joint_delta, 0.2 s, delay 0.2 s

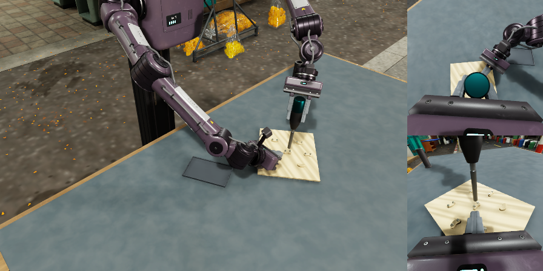R joints 70 15 -122 37 13 51 -102, 650 -12 22, 10 88 -47, 99 -11 1, 0. L joints 99 24 -112 70 -39 21 -95, 664 24 168, 25 -51 -82, -89 -45 0, 35. Torso joints 692. Base. Camera 1070 -746 772, -57 52 -64, 68 73 -1

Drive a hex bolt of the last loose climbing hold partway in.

R497496495495495498499500 L499491497476500512493465 B500500500
